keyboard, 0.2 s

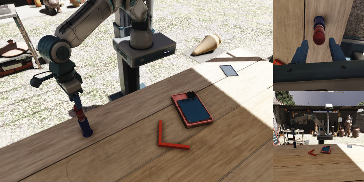R -243 469 433, 0 100 -1, -67 0 74, 44. Base. Camera 688, -1 69 72, 100 2 0

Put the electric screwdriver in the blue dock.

> d1 r26 w1
